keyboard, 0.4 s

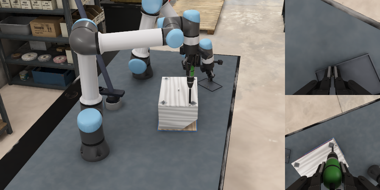R 193 788 1477, 0 100 0, -60 0 -80, 35. L 388 1111 1960, 18 97 17, 27 12 -96, 6. Camera 1143, -3 53 85, 100 6 0

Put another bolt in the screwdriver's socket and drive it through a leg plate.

R> x10 L> a3 f1 k2 j3 z2
